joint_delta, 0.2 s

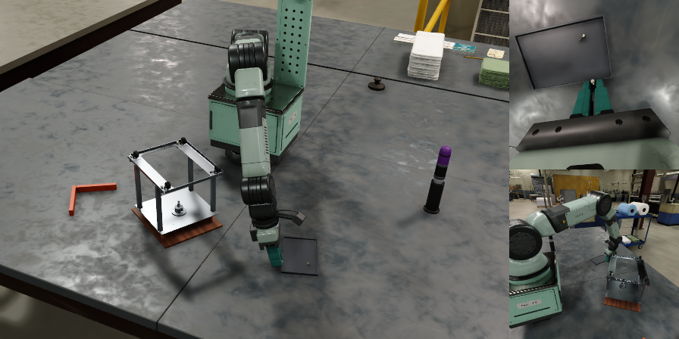R joints -21 70 8 75 13 34 84, 500 277 16, -8 25 -97, 95 32 1, 10. Camera 1627 648 1026, -79 -31 -53, -39 92 4

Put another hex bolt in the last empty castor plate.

R463493463496489510536500
